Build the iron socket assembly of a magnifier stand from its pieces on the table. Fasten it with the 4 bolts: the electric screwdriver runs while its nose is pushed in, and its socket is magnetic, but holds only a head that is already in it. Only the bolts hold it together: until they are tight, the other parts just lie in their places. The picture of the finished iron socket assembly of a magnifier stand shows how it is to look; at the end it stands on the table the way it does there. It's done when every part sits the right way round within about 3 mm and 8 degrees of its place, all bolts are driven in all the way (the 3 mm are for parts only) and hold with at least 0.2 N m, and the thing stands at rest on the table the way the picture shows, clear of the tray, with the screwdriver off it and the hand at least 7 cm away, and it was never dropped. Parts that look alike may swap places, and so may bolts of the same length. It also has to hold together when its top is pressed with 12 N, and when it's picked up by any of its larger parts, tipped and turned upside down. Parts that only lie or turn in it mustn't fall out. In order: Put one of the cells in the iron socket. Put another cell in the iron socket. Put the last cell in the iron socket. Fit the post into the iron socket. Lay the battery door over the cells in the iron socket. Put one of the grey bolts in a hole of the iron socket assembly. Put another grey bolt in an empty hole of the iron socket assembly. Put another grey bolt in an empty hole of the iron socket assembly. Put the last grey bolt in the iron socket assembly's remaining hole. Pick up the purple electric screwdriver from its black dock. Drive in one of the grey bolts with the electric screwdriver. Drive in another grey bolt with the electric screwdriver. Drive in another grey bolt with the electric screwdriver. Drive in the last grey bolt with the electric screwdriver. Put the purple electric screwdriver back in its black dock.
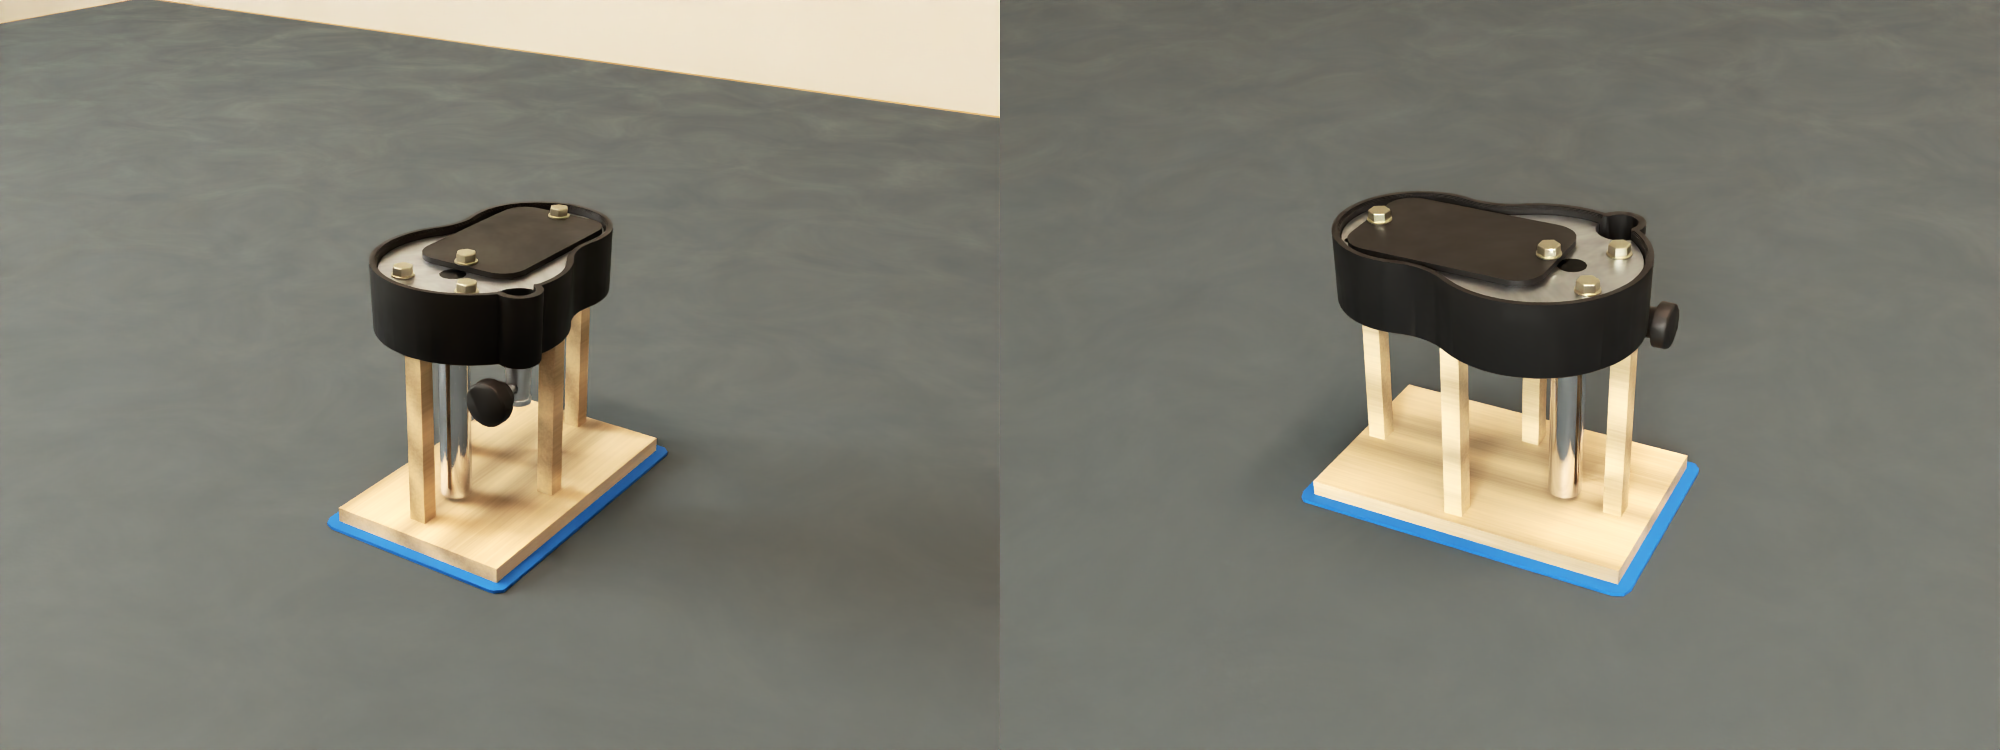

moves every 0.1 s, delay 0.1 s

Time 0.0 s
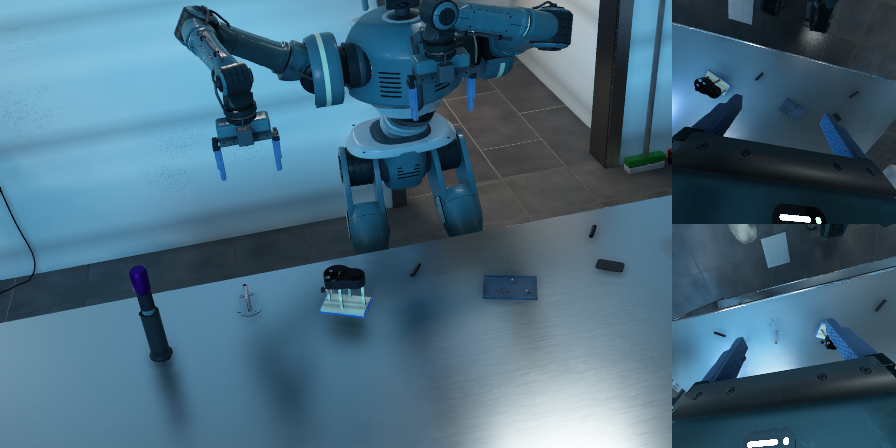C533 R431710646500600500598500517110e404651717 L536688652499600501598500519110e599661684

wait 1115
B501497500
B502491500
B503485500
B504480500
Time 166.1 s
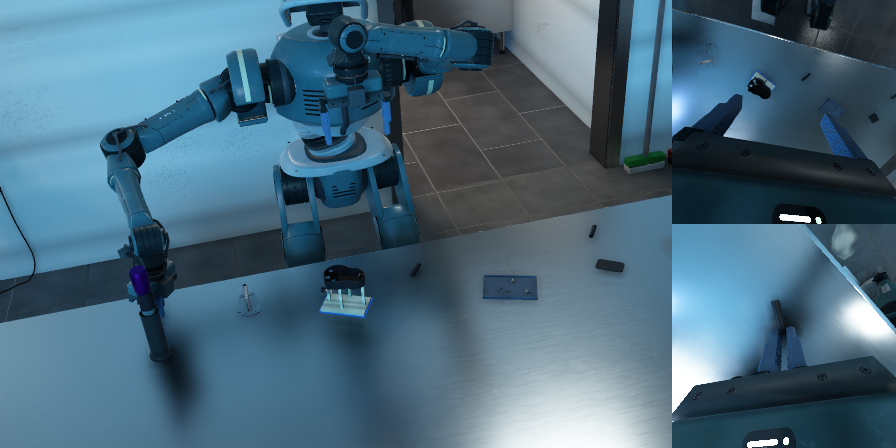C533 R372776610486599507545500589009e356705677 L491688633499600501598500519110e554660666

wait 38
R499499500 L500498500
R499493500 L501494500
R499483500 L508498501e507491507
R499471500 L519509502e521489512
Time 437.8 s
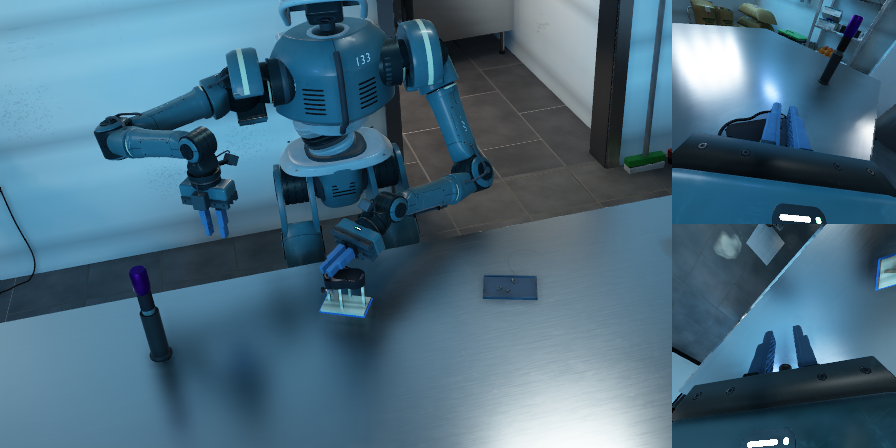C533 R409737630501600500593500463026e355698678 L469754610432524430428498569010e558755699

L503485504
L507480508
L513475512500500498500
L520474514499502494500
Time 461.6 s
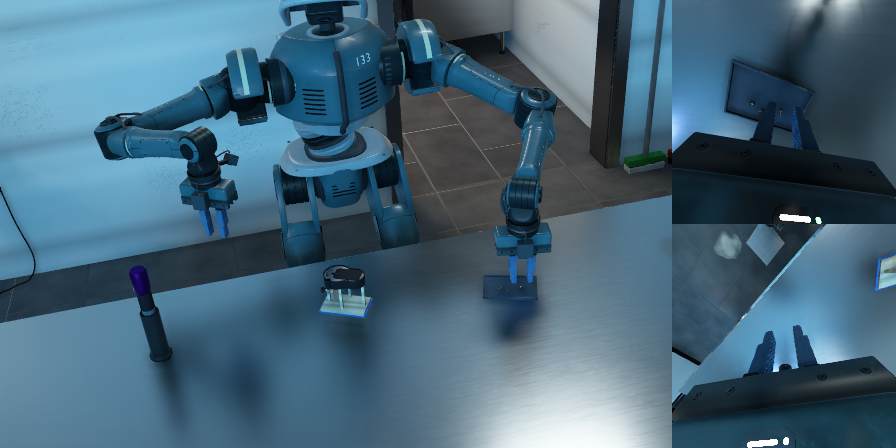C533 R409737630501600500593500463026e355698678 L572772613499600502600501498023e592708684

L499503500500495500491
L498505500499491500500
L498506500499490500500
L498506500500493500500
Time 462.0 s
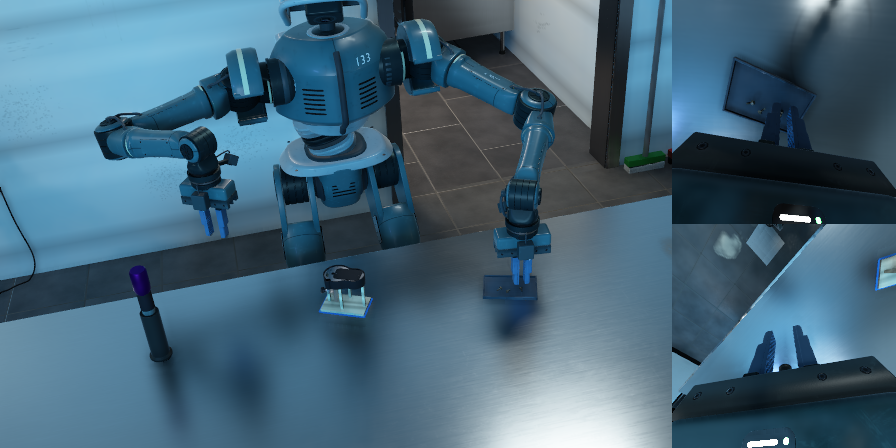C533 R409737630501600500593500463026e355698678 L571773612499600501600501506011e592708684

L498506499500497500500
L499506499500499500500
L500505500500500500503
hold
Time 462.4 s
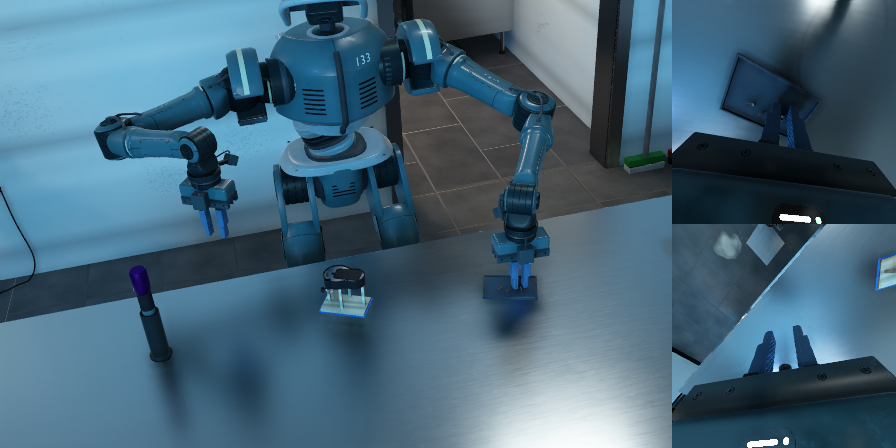C533 R409737630501600500593500463026e355698678 L571775612499600501599501513011e591710684

L500501500500500500496
hold
hold
hold
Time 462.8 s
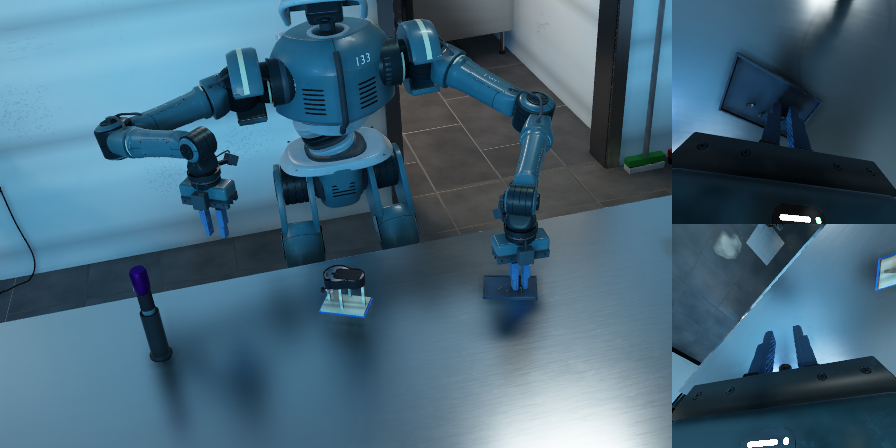C533 R409737630501600500593500463026e355698678 L571776612499600501599501513010e591710684

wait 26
L501501500500500500490
hold
L500501500
hold
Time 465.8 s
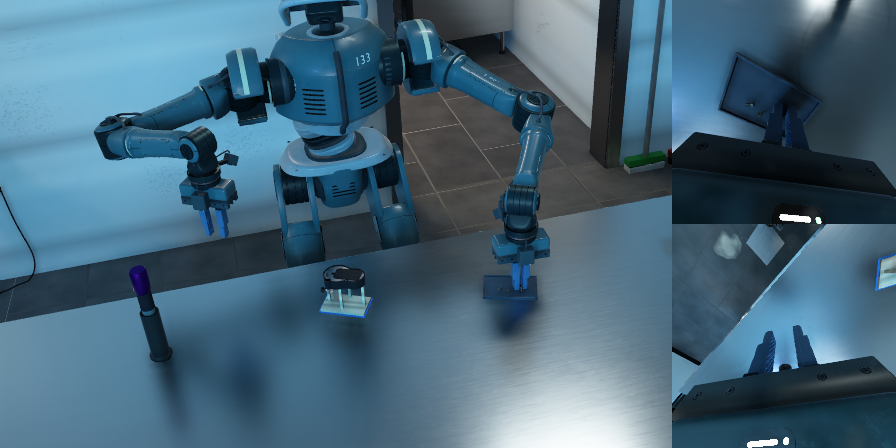C533 R409737630501600500593500463026e355698678 L571776612499600501599501513006e591710684

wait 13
L500499500
L500494500
L499485499
L499473498
L496464500500498501500
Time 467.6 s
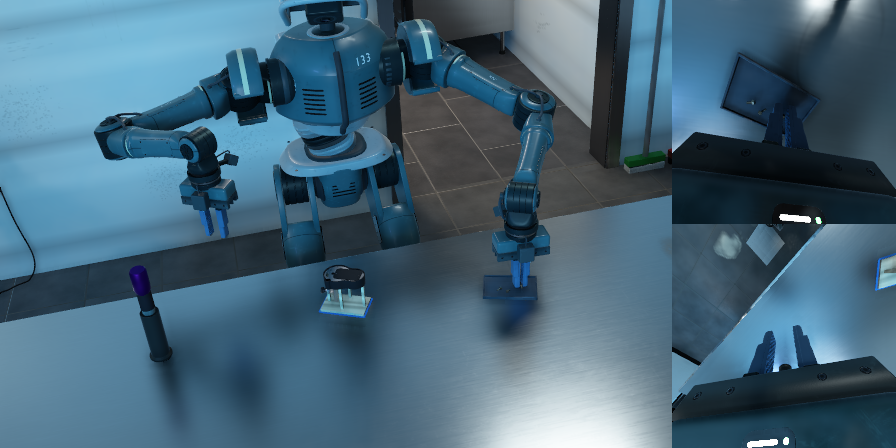C533 R409737630500600500593500463026e355698678 L571773612499600501599501513006e592709684

L488461502498493504500
L475466504496485510500
L457478505495473518500
L444488505495465523500
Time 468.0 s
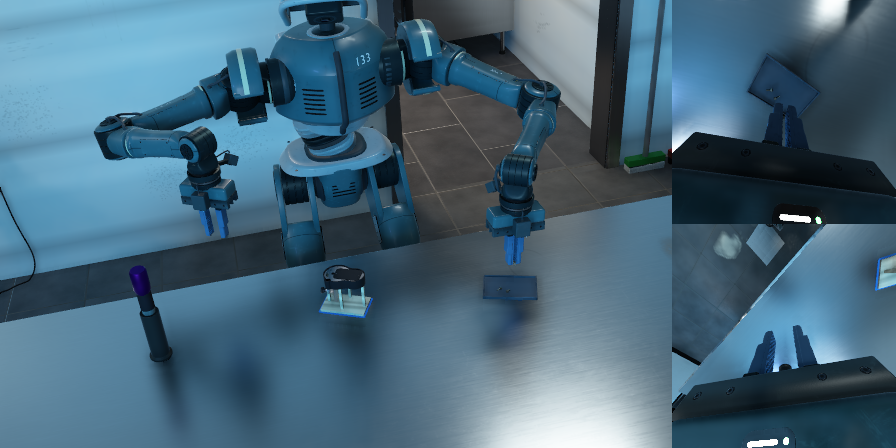C533 R409737630501600500593500463026e355698678 L565757613492600497597508524006e595704686

L440491505496464527500
L439490506499464530500
L439489507502465531500
L439488507505468532500
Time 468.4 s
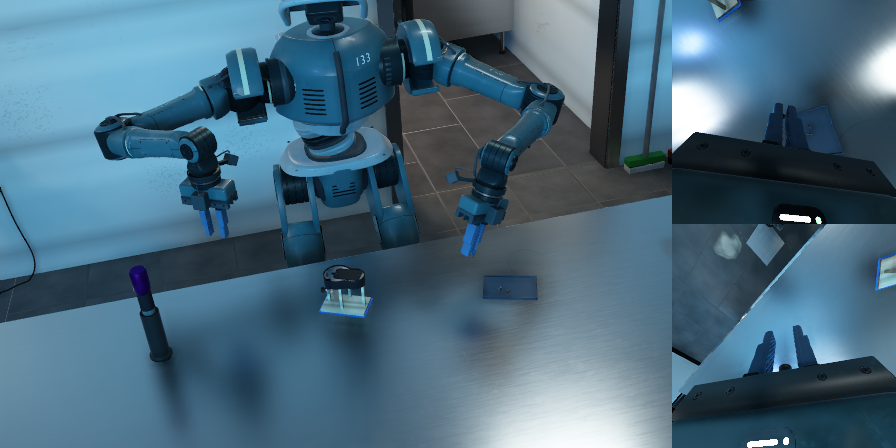C533 R409737630501600500593500463026e355698678 L541752615462590479562542567006e598709692

L439488507507470534500
L438488507510471536500
L439487507512474537500
L441486507514478538500
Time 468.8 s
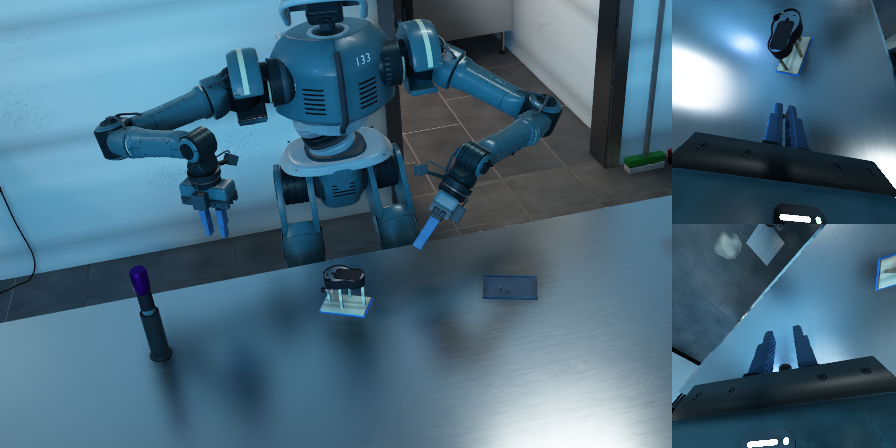C533 R409737630501600500593500463026e355698678 L515747618436568463501549587006e597718696

L443487507515481538500
L447491504514485535500
L454497501512490527500
L464503497508494517500
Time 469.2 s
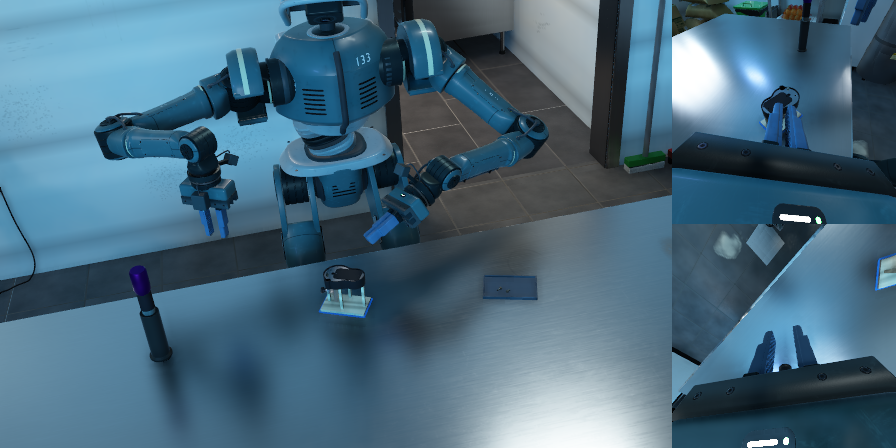C533 R409737630500600500593500463026e355698678 L491743621419536453456517588006e588733697

L472508493505497510500
L476512491503498506500
L479514491501499503500
L483514492
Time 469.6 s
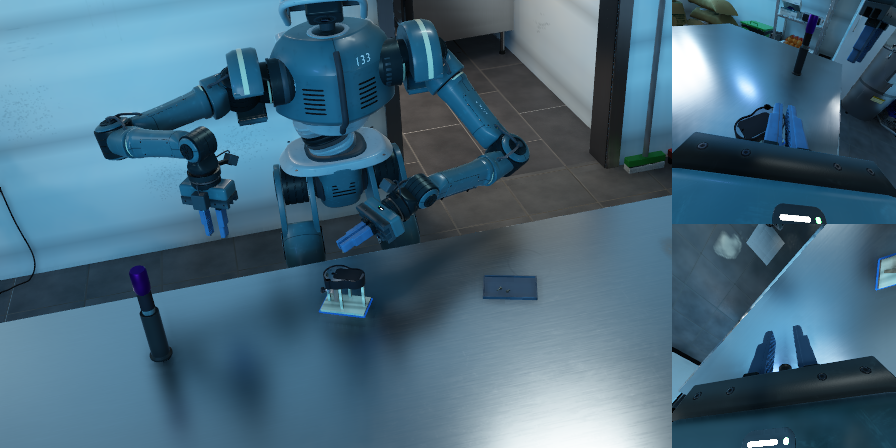C533 R409737630500600500593500463026e355698678 L477746618417525451449500586006e577742695

L488511493500500500500
L493507495
L497503497
hold
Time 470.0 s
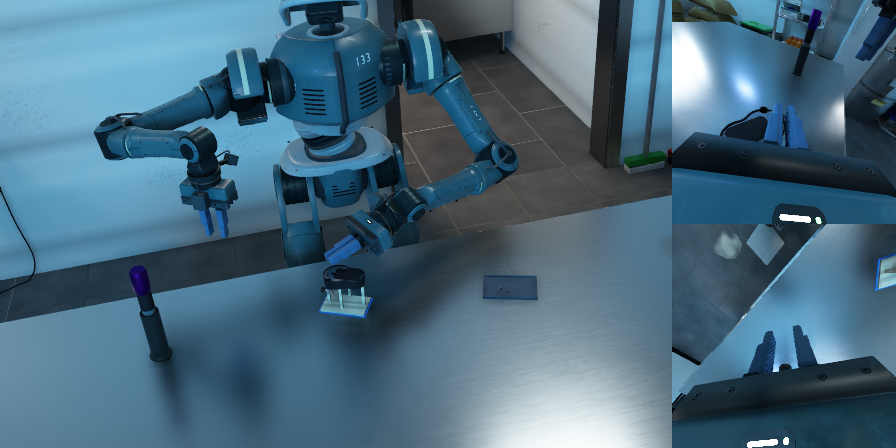C533 R409737630500600500593500463026e355698678 L471751615416524451449499586006e571744692

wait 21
L500501501
L500503501
L500504500
L500504500
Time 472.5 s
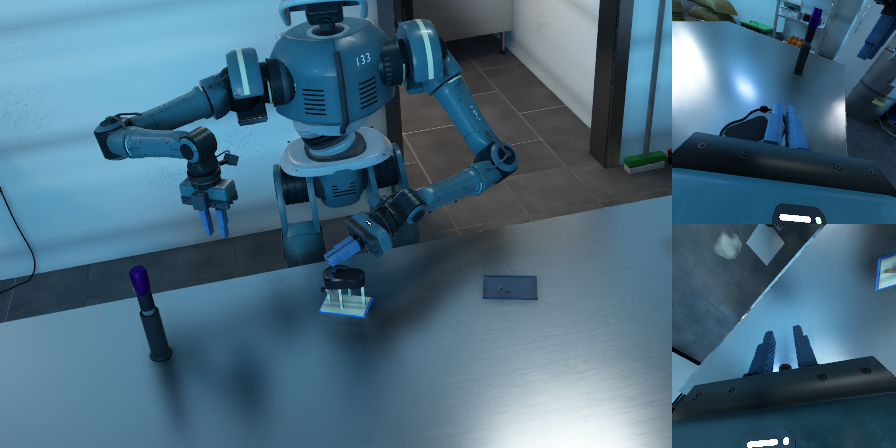C533 R409737630501600500593500463026e355698678 L471751615416524451449499586006e571744692

hold
hold
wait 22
L500501499
L499502499
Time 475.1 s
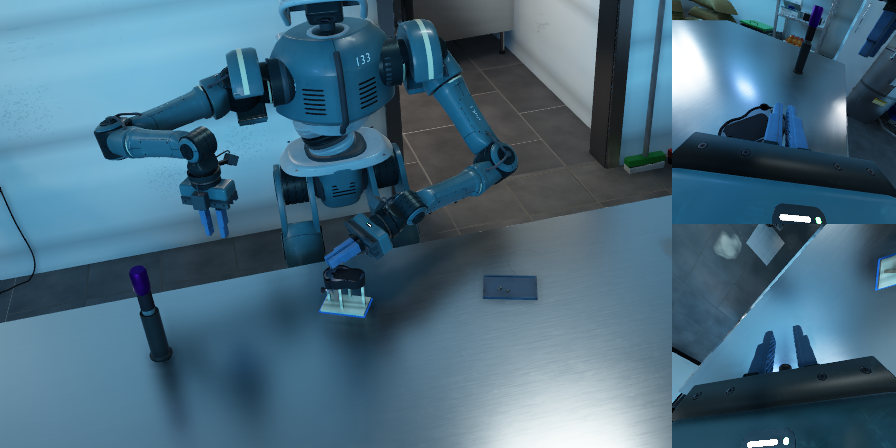C533 R409737630501600500593500463026e355698678 L471752615416524451449499586006e571745693

L499502500
L499503500
L500503500
L500503500500500501500
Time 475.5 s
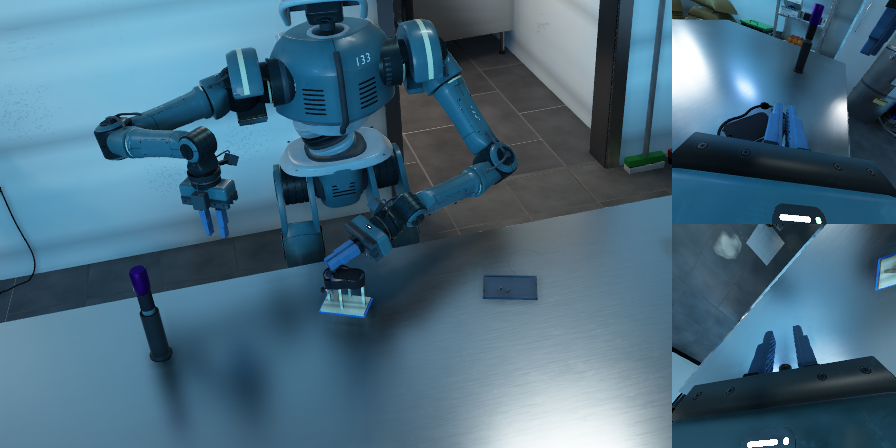C533 R409737630501600500593500463026e355698678 L471753615416524451449499586006e571745692

hold
hold
hold
hold
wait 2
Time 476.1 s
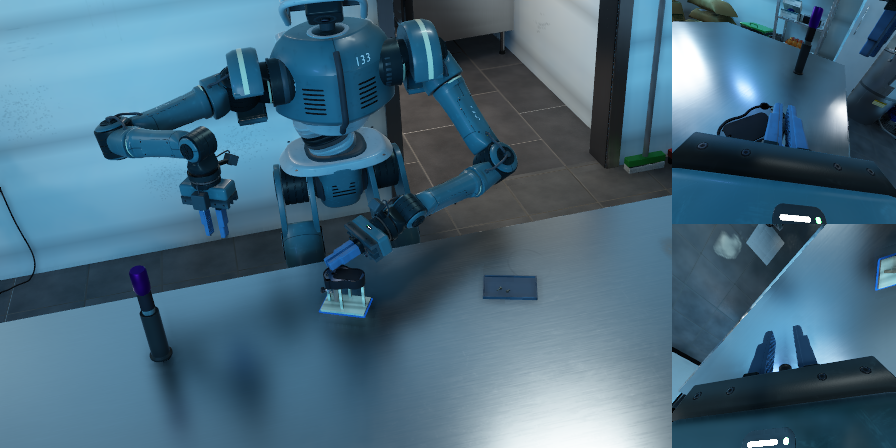C533 R409737630501600500593500463026e355698678 L471753615416522450449499586006e571745693

hold
hold
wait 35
L500502501
hold
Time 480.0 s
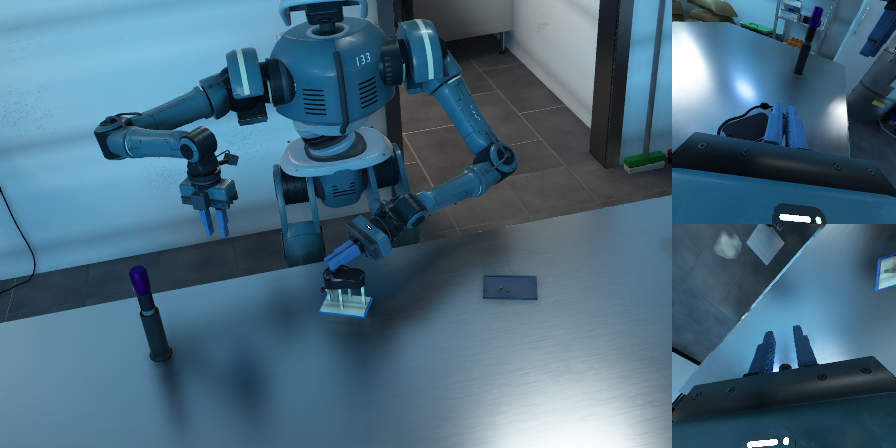C533 R409737630501600500593500463026e355698678 L471753615416523450449499586006e571745693

L501502500
L501501499
hold
L500501499
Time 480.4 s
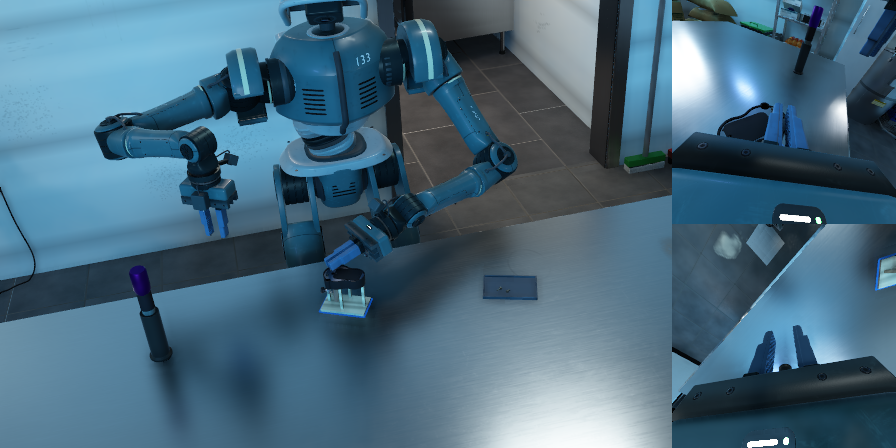C533 R409737630501600500593500463026e355698678 L471753615416523451449499586006e571745693

L499501499
L498501500
L498501501
L499501502
L500501503
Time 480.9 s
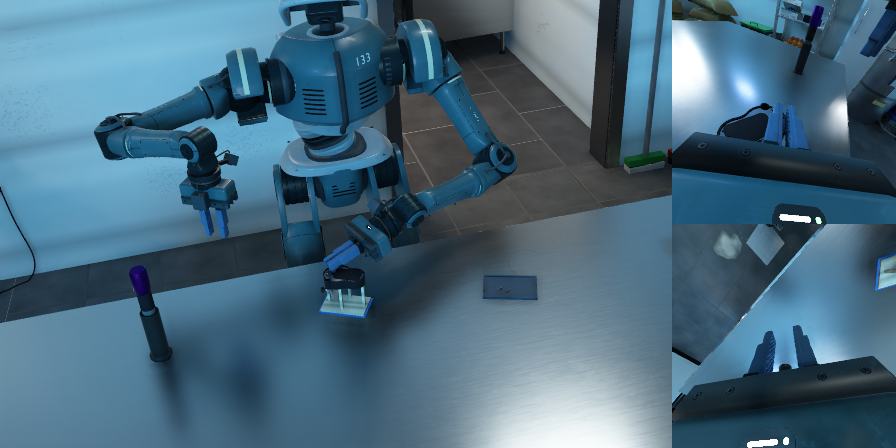C533 R409737630501600500593500463026e355698678 L471753615416523450449499586006e570745692

hold
L501501501
L502501500
L503501499
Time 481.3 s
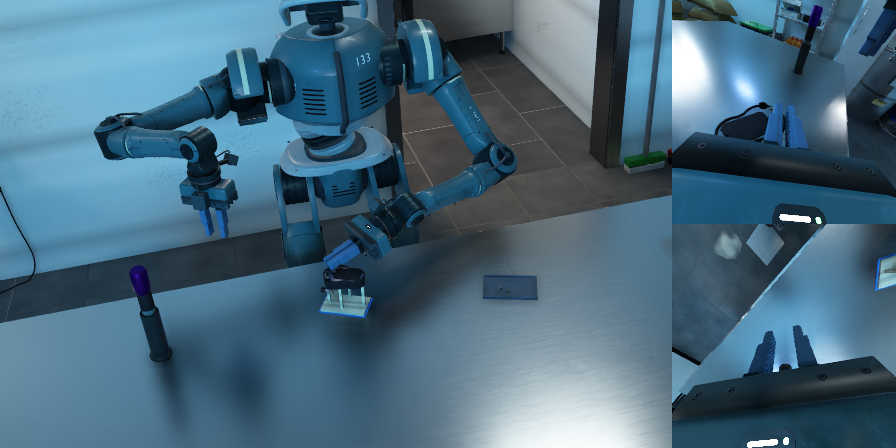C533 R409737630501600500593500463026e355698678 L471753616416523451449499586006e571745693

L502501498
L502500497
hold
L500501498
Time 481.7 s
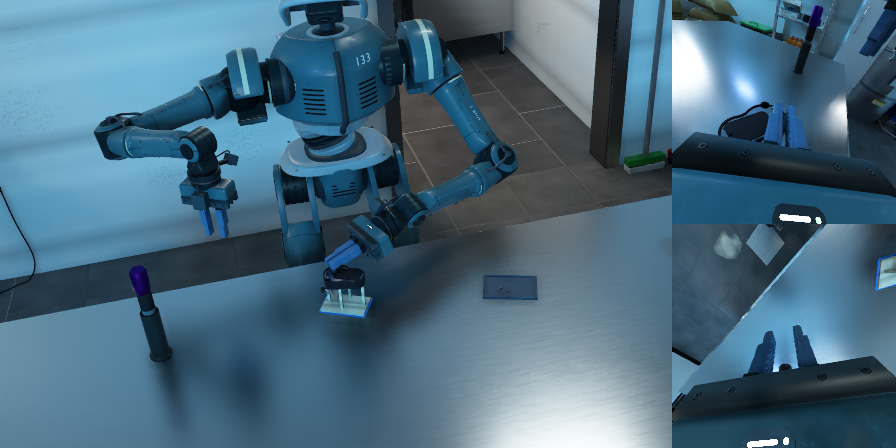C533 R409737630501600500593500463026e355698678 L471753615416523451449499586006e571744693

L498501498
L498500499
L498500500
L498501500
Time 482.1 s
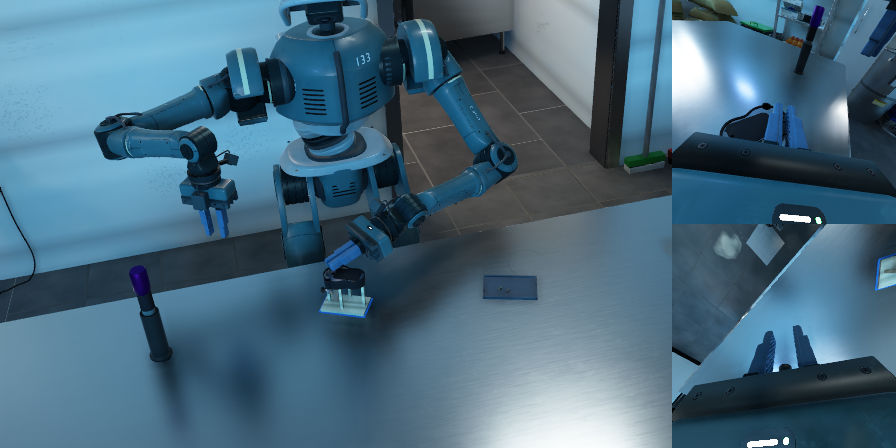C533 R409737630500600500593500463026e355698678 L471753614416523451449499586006e571744692

L498501501
L498500501
hold
L499501501
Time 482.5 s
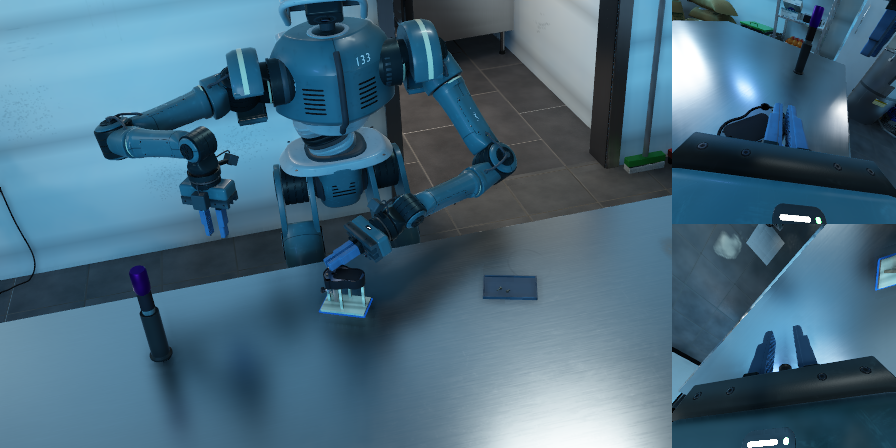C533 R409737630500600500593500463026e355698678 L470753615416523451449499586006e570745692

hold
L500500501
L500501502
hold
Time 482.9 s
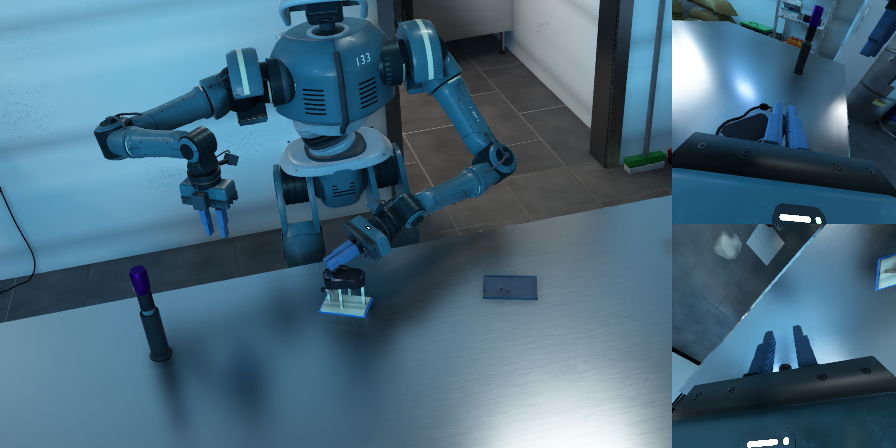C533 R409737630501600500593500463026e355698678 L470753615416523451449499586006e570745692

L501500501
L502501501
hold
L502500500
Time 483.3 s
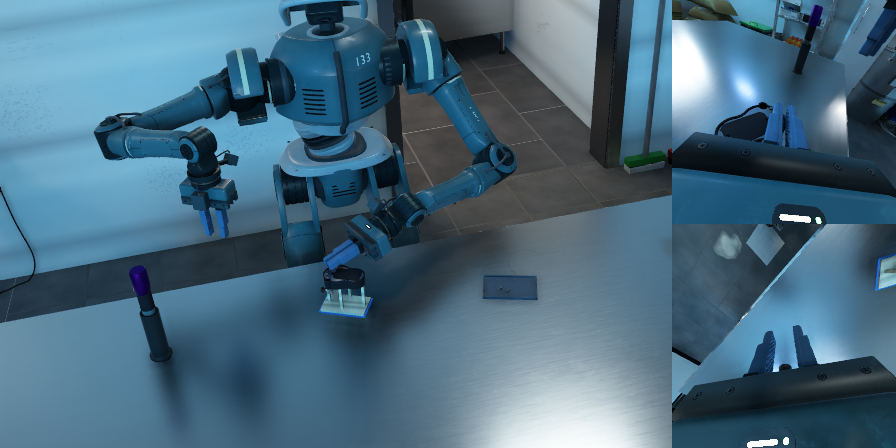C533 R409737630501600500593500463026e355698678 L471753616416523451449499586006e571745693

hold
L501501499
L501501498
hold
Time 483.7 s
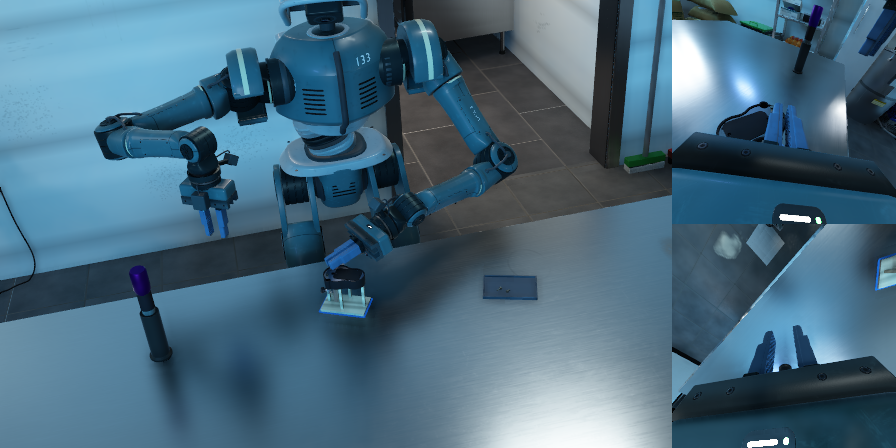C533 R409737630501600500593500463026e355698678 L471753616416523451449499586006e571745693

L501501498
hold
L500500498
hold
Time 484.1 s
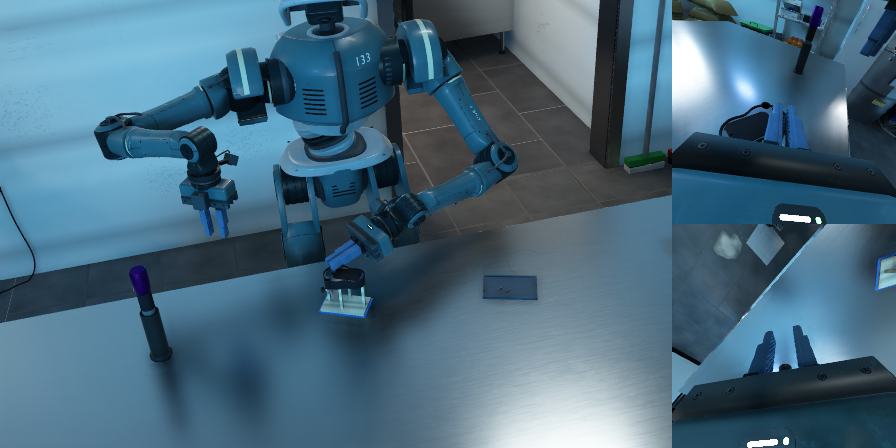C533 R409737630501600500593500463026e355698678 L471753615416523451449499586006e571745693

L499501499
L498500499
L497500500
L498501501
